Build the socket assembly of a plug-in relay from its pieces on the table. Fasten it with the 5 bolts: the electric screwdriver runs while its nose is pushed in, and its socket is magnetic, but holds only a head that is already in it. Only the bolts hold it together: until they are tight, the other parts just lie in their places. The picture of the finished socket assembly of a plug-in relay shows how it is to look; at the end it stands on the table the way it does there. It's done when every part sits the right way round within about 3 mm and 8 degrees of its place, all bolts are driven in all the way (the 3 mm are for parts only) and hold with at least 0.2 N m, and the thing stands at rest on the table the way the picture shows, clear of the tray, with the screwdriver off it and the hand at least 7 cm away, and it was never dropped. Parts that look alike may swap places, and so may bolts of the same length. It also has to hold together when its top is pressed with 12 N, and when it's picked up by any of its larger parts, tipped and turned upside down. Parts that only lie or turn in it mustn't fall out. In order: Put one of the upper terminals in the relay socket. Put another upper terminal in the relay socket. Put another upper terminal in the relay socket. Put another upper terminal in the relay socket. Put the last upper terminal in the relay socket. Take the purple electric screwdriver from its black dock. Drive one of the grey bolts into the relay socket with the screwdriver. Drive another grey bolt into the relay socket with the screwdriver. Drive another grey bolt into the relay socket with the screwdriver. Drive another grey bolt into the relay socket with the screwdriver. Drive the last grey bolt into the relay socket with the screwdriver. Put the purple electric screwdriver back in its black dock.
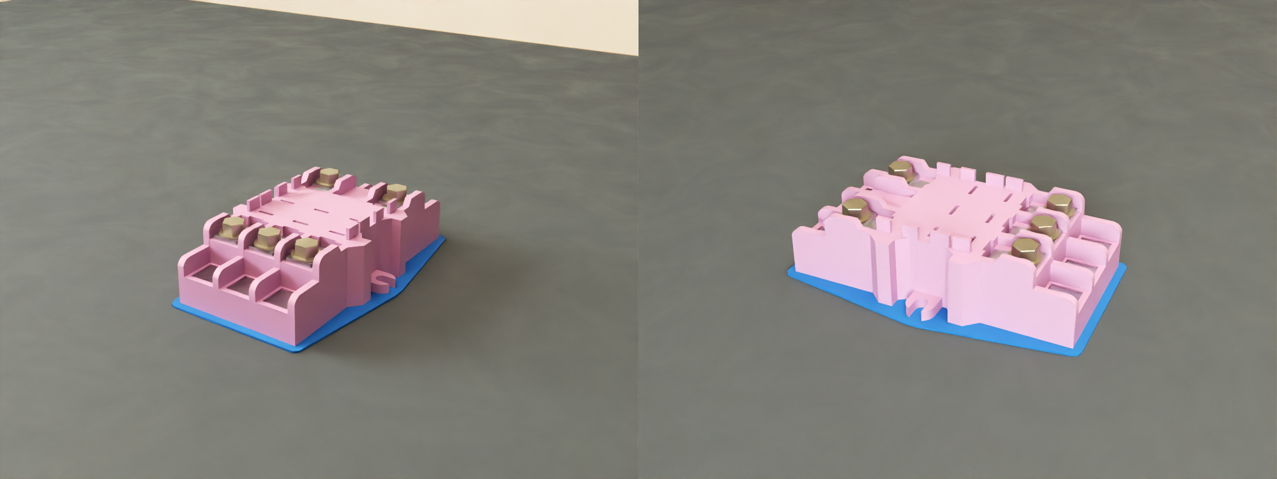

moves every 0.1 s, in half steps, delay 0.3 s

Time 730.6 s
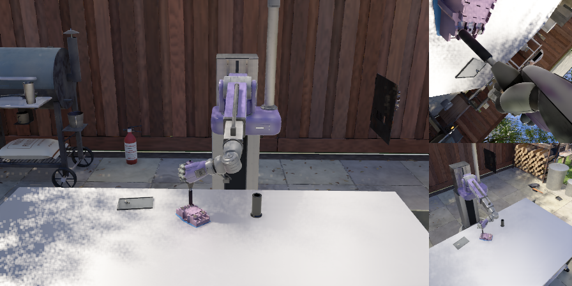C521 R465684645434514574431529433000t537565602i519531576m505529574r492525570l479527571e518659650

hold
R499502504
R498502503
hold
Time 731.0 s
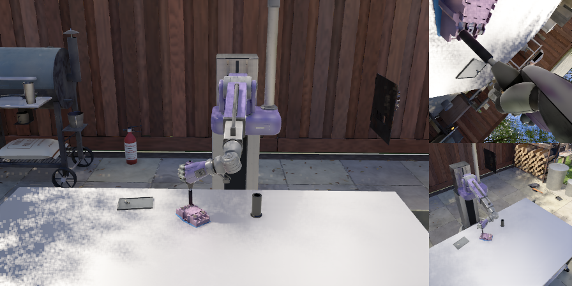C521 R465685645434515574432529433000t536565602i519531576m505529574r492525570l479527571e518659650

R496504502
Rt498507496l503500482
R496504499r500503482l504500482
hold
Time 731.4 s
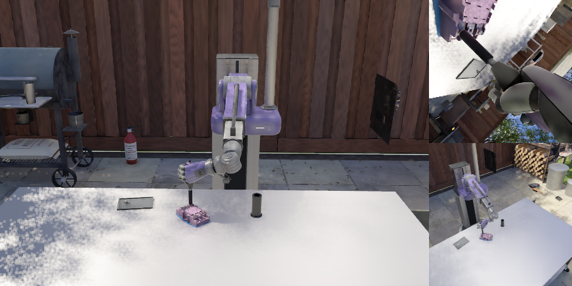C521 R465685645434515574432529433000t536566601i519531576m505529574r492525570l479527571e518659651

R498502499503500502500t497507496
R500502500l503500482
R502504501l504500482
Rm500500495l502502479
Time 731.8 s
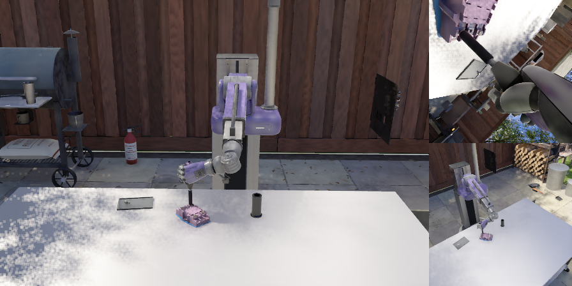C521 R465686645434516574432530433000t537566601i519531576m505529574r492525570l479527571e517659651

hold
R498502503
R498504503
Rl503501480
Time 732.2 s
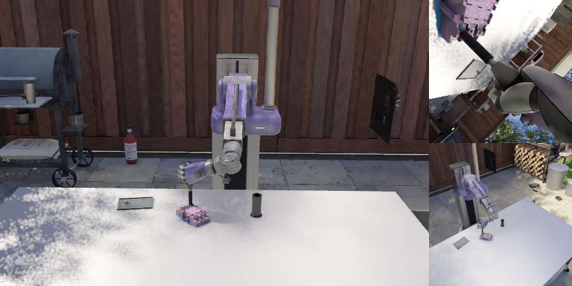C521 R465686645434515574432529433000t536566601i519531576m505529574r492525570l479527570e518659650

hold
hold
R499504502l503501479
Rm501499496
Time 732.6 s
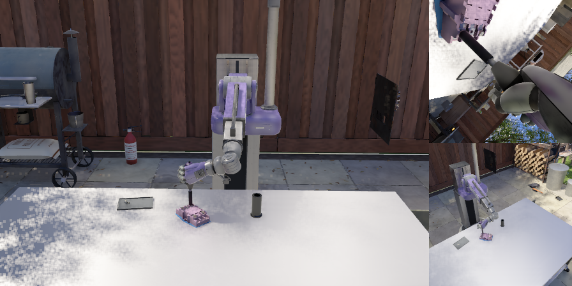C521 R465686645434516574432529433000t536566601i519531576m505529574r492525570l479527570e518660651

hold
hold
R499504502
Rt498506496
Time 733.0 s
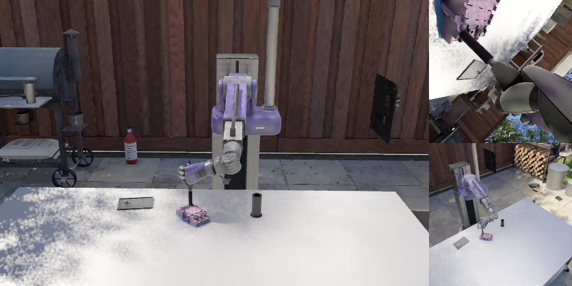C521 R465686645434515574432529433000t536566601i519531576m506529574r492525570l479527570e518660650

R499504502
Ri501500481
R499504502l504501478
hold
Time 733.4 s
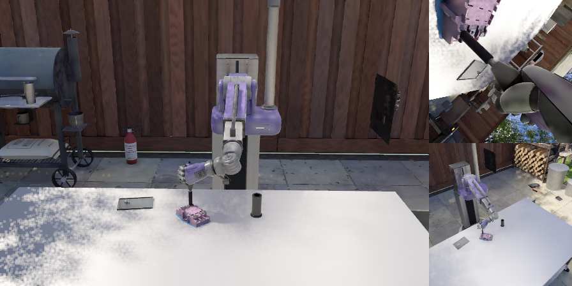C521 R465686645434515574432529433000t536565601i519531576m506529574r492525570l479527570e518660650

hold
R499504502
Rm500500495
R498504503t498507496r500503481l504500479
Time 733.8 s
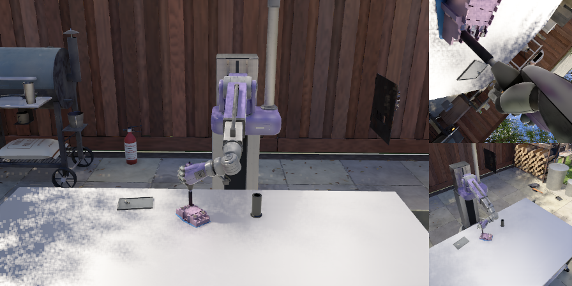C521 R465687645434515574432529433000t536565601i519531576m506529574r492525570l479527570e518660650

hold
hold
R499504502
Rm500499496
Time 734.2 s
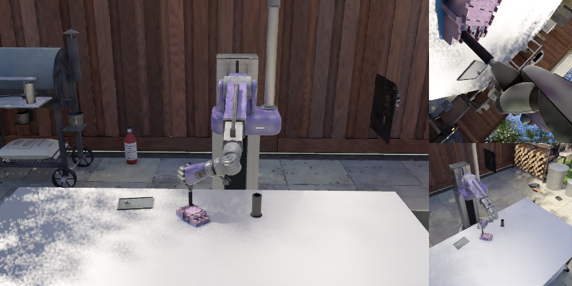C521 R465687645434515574432529433000t536565601i519531576m506529574r492526570l479527570e518660650

Rl504500478
R499504502r501503481
hold
hold
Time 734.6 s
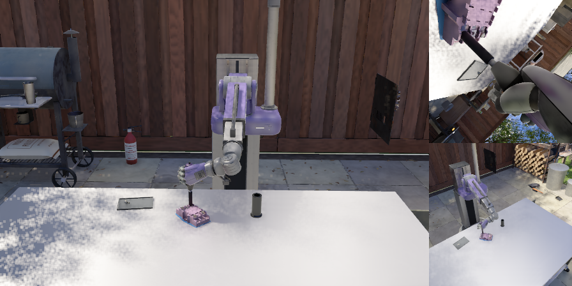C521 R465687645434515574432529433000t537565602i519531576m506529574r492526570l479527570e518661650

Rt497508496
R499504502
hold
hold
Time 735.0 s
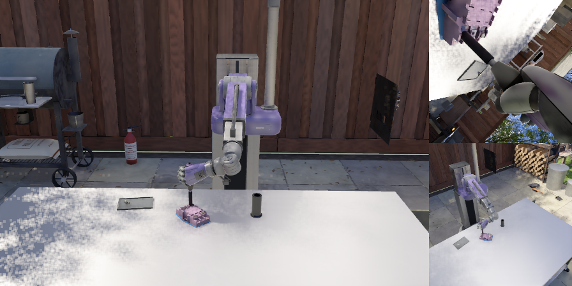C521 R465687645434516574432529433000t537565602i519531576m506529574r492526570l479527570e518661650

Ri500500481r500502481l503500478
hold
hold
hold
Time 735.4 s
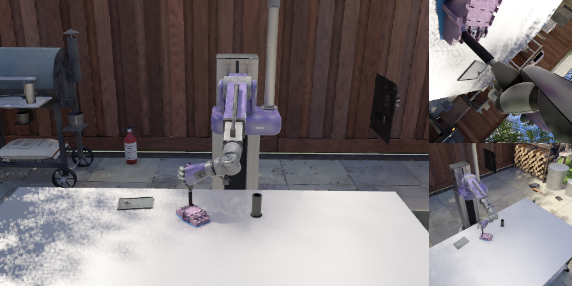C521 R465687645434516574432529433000t536565602i519531576m506529574r492526570l479527570e518661650

hold
hold
R499500502t498508494l504500478
R502496501i501500481
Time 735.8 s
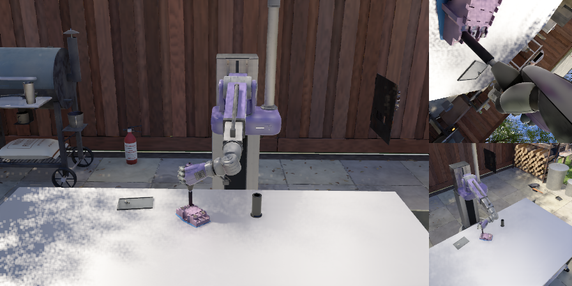C521 R465687645434516574432529433000t536565602i519531576m506529574r492525570l479527570e518661650

R503494500m500500495
R503492500
R501490498
R501486498
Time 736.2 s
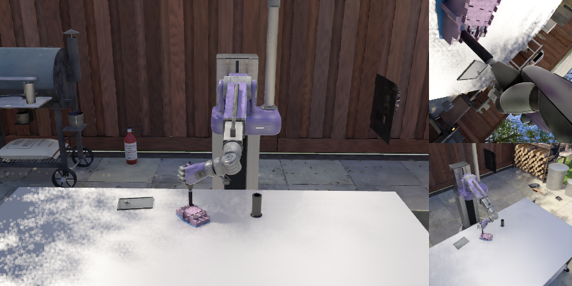C521 R465686645434515574432529433000t537566601i519531576m506529574r492525570l479527570e518660650

R500484500
R500484500
R500484500
R498482499
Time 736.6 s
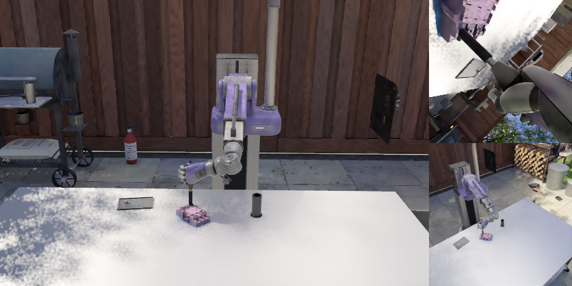C521 R466685645434513574431530434000t537566601i519531576m505529574r492525570l479527570e518660650

R497482498
R496484495i500500481
R500488497t497508496
hold
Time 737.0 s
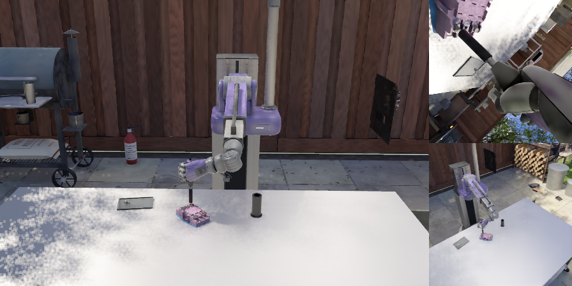C521 R466682644434513574431530433000t537566601i519531576m505529574r492525570l479527570e518657650

Rr499502481
R499498502m500499496
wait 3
Rr500503481l504500478
hold
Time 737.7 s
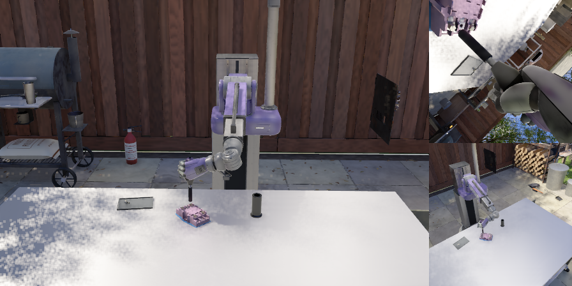C521 R465680643434513574431530433000t536565602i519531576m505529574r492526570l479527570e518655649

Rt497508495
hold
Rr500503481
Rm500499495
hold
hold
hold
hold
Rr501503481
hold
hold
Ri501500481
hold
Rm501500495
Rr500503481
Rl503500479
Rt498508495
hold
Ri500500481
Rr499502481
Rm500499496
Rl504500479
hold
Rm499500495
hold
hold
Rr500503481
hold
hold
Rm501499496
hold
hold
Rt497507496
hold
Rr501503481
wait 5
Rr500502481 B499495500
B498484500
B496468500
Rm500500495 B494454500
B492445500
B492443500
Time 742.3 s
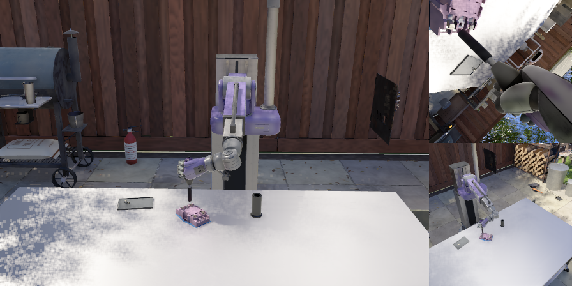C521 R464680644434513574431529433000t537565602i519531576m506529574r492525570l479527570e516656649

Rr499502481 B492446500
B494454500
Rl503500479 B496468500
B498483500
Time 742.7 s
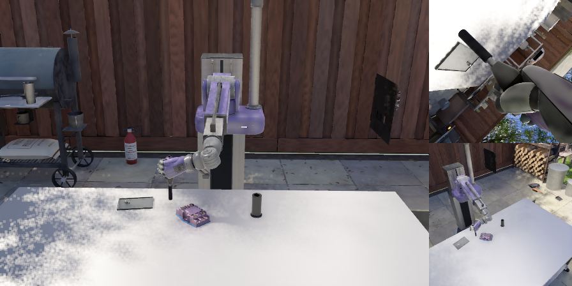C521 R442680647434513574431530433000t537565602i519531576m506529574r492525570l479527570e495656653

hold
Rr500503481
hold
hold
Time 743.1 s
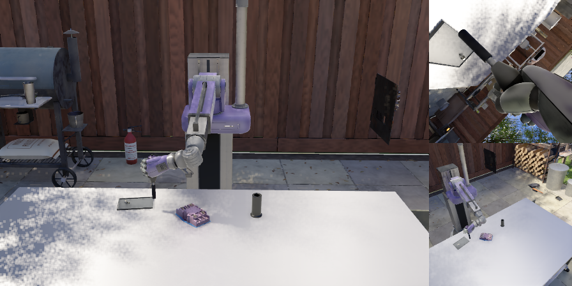C521 R427680650434514574431530434000t537565602i519531576m506529574r491525570l479527570e481656655

hold
hold
hold
Rl504500479
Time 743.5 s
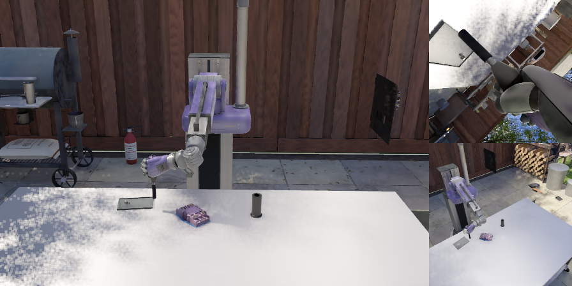C521 R428680650434513574431530433000t537565602i519531576m506529574r491525570l479527570e481656655

Rr501503481
hold
Rm500499496
hold
Ri501500481
R498498503
R485504507497502490500r500503481
R469510509497506480500
R442522515496510465500
R422530520495514452500
R405536526496516443500t497507495i500500481
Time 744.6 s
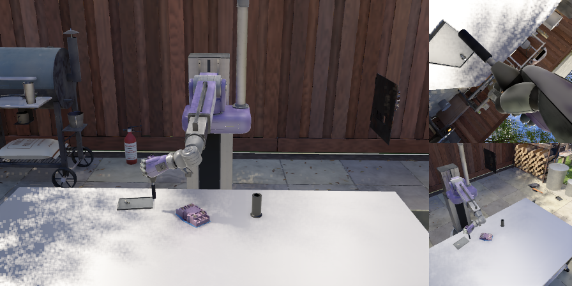C521 R427681650435516575432532434000t537565602i519531576m506529574r492526570l479527570e480655655

R400538527496516440500r499502481
R400540527497516439500
R401540528497518439500t497507496
R399542531500518438500
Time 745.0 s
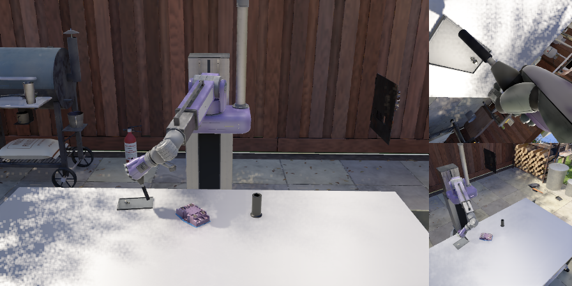C521 R411689654452535580439552440000t537565602i519531576m505529574r492525570l479527570e460650655

R398546533501518440500
R396548531505518442500
R400548527505516445500r500503481
R419544521505514455500
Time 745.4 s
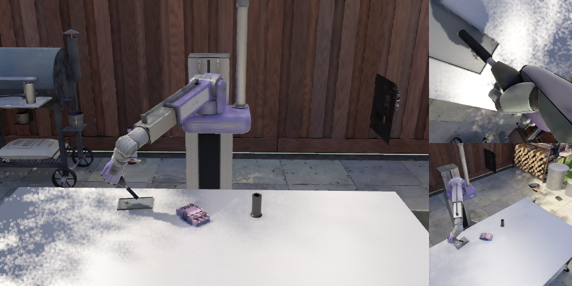C521 R392698660481549585460575447000t536566601i519531576m505529574r491525570l479527570e426647654

R441540514503510465500m500500495
R468530507502506480500
R486520502
hold
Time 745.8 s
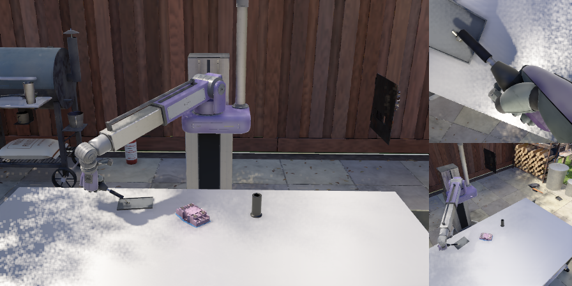C521 R375708665508547588483588455000t536566601i519531576m505529574r491525570l479527570e390654653

R502500501r501503481
hold
hold
hold
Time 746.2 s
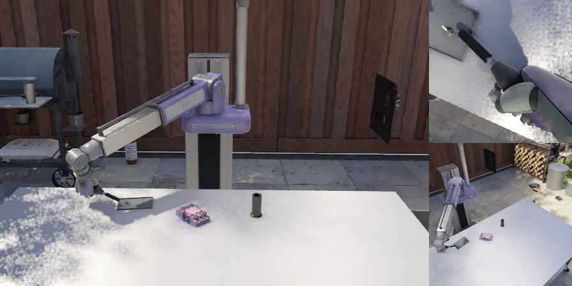C521 R372712666512545588488589456000t536566601i519531576m505529574r492525570l479527570e381660653

hold
hold
hold
Rr500503481
Ri501500481l503500480
Rm500499496l504500480
Rl503500480
Rl504500480
Rt498506497
Rr499502481
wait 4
Ri500500481r500503481l503500480
Rl504500480
Rl503500480
hold
Rm501499495l504500480
hold
hold
Rt498507496r501503481
hold
hold
Rl503500480
Rm500500495l504500480
hold
Rt497507495l503500480
Rr500503481
Rl504500480
Ri501500481l503500480
hold
hold
Rm499499496
Rt497506497r499502481l504500480
hold
hold
hold
Ri500500481m501500495
hold
Rr500503481
hold
hold
hold
R504498505
R509502511
R514506518r501503481
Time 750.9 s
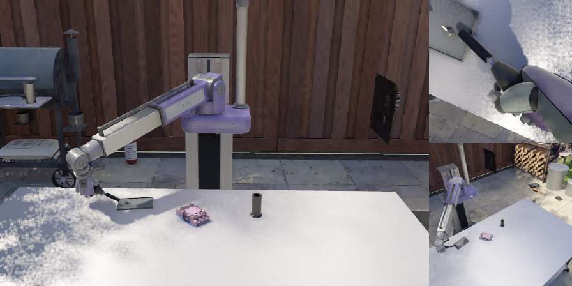C521 R372713666512545588488589456000t536565602i519531576m506529574r491525570l479527570e382660653

R518506520
R514506515t498506496
R509506509
R503508502m500499496
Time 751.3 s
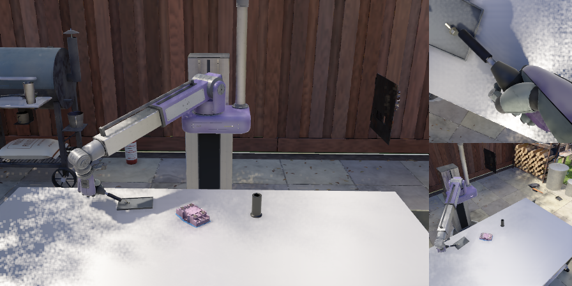C521 R374714668512545588488589456000t536565602i519531576m506529574r492525570l479527570e383660654

R502508501i501500481
R500506500t498506497
R500504500
Rr500503481
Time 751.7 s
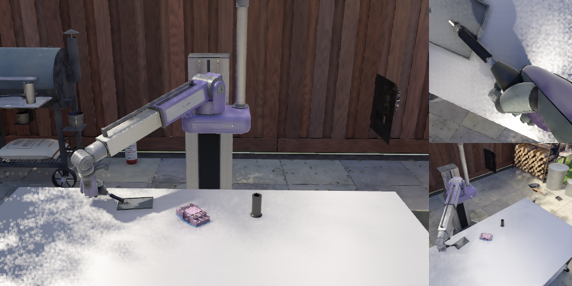C521 R375716669512545588488589456000t536565601i519531576m506529574r492526570l479527570e385662656

hold
hold
hold
hold
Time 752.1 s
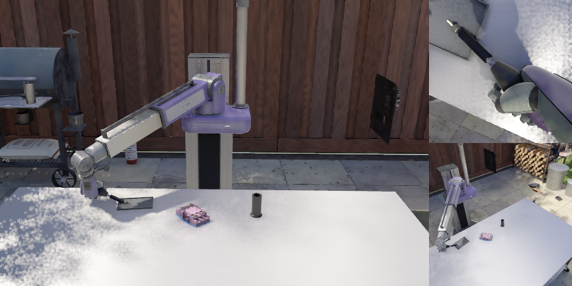C521 R375717669512546588489589455000t537565602i519531576m506529574r492526570l479527570e385663656

Rr499502481
Ri500500481
hold
R502494501
R503488502
R503484502l503500480
R505488503r500503481l504500480
R506492502l503500480
R508494499m500500495
R508496499t497507496l504500480
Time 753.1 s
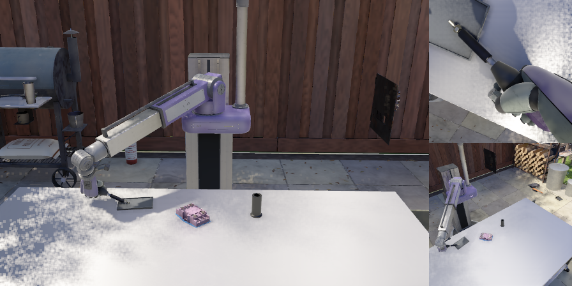C521 R375715669512546588488589456000t537565602i519531576m506529574r491525570l479527570e385662657

hold
R504500501r501503481
R506498499
R506498499
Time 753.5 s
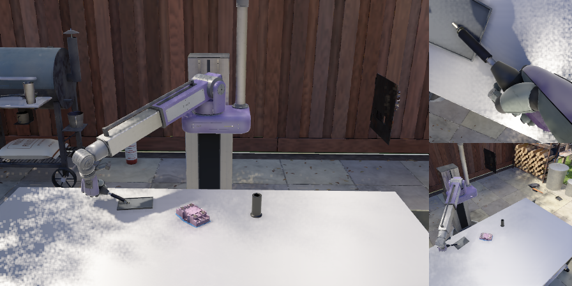C521 R377715669512545588488589456000t537565602i519531576m505529574r491525570l479527570e386661656

R506498499l503500480
R506500499
hold
R503500500
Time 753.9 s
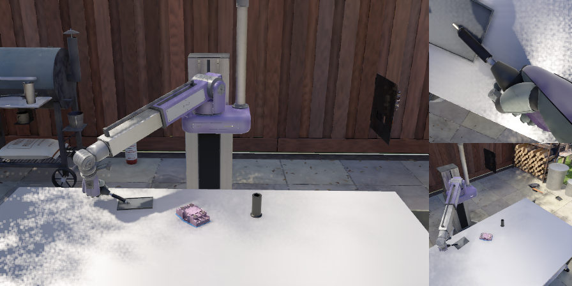C521 R377715669512545588488589456000t536565602i519531576m505529574r492526570l479527570e387662656

Rr500503481
R504498501i501500481
R504498501
R504498501l504500480
